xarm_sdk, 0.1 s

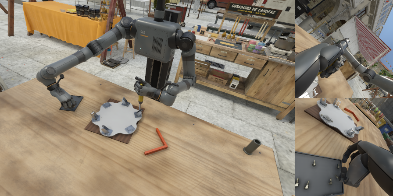R 646 -277 29, 0 2 -100, 3 100 2, 3, tips 17 33 108, 25 60 109, 6 44 75, -13 41 66. L 404 58 230, -36 -92 13, -93 34 -15, 0, tips 70 -93 79, 24 -38 71, 6 -37 70, -13 -34 66. Camera 1036 405 690, -72 -30 -63, -46 88 11
right.set_servo_cartesian([646.5, -277.4, 29.0, 178.7, 0.0, 178.1])
right.set_gripper_position(24)
right.move_thumb(16.8, 32.8, 108.0)
right.move_index(25.2, 60.4, 108.8)
right.move_middle(5.6, 43.6, 74.7)
right.move_ring(-13.1, 40.7, 66.4)
left.set_servo_cartesian([403.6, 57.6, 229.7, -48.3, -78.4, 117.3])
left.set_gripper_position(0)
left.move_thumb(69.8, -93.2, 79.4)
left.move_index(24.2, -38.4, 71.2)
left.move_middle(5.6, -37.3, 70.1)
left.move_ring(-12.5, -33.6, 65.9)

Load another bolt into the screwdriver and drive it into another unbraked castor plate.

right.set_servo_cartesian([647.0, -277.3, 28.5, 178.7, 0.0, 178.1])
right.set_gripper_position(20)
right.move_thumb(17.2, 33.5, 108.0)
right.move_index(25.1, 60.4, 108.8)
right.move_middle(5.6, 43.6, 74.9)
right.move_ring(-13.2, 40.6, 66.0)
left.set_servo_cartesian([404.0, 58.1, 225.9, -45.2, -78.1, 114.1])
left.move_thumb(66.9, -94.7, 78.9)
left.move_index(24.2, -39.2, 66.1)
left.move_middle(5.6, -39.3, 63.5)
left.move_ring(-12.5, -35.8, 59.9)
